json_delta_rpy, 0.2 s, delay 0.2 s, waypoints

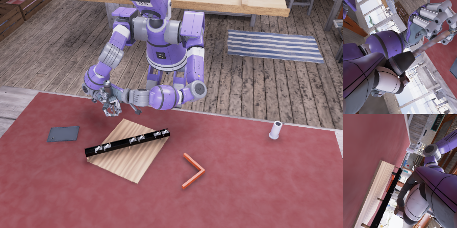R 487 -142 79, 89 38 -26, -39 92 0, 0, tips 17 39 107, 19 50 108, 7 45 65, -10 42 57. L 527 -184 226, 50 -85 -14, 86 51 -2, 0, tips 36 -63 103, 20 -36 70, 6 -35 69, -9 -32 65. Base. Camera 1408 366 1082, -70 -16 -70, -21 98 -1

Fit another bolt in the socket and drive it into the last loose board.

{"right": {"position": {"x": -0.2, "y": -0.6, "z": 0.6}, "rotation": {"roll": -0.1, "pitch": 0.4, "yaw": 0.5}, "thumb": {"thumb_x": 0.2, "thumb_y": 2.9, "thumb_z": -1.0}, "index": {"index_x": 1.0, "index_y": -3.9, "index_z": -3.6}, "middle": {"middle_x": 0.0, "middle_y": 0.1, "middle_z": 0.0}, "ring": {"ring_x": 0.0, "ring_y": -0.8, "ring_z": 0.7}}, "left": {"position": {"x": -7.8, "y": -7.3, "z": -2.0}, "rotation": {"roll": -0.6, "pitch": 2.1, "yaw": -5.3}, "thumb": {"thumb_x": -1.3, "thumb_y": -2.3, "thumb_z": -1.2}, "index": {"index_x": 0.9, "index_y": -8.9, "index_z": -12.1}, "middle": {"middle_x": -1.0, "middle_y": -9.0, "middle_z": -11.0}, "ring": {"ring_x": -1.5, "ring_y": -11.0, "ring_z": -12.5}}, "base": {"forward": -0.2, "left": 0.4, "turn_left": 0.0}}
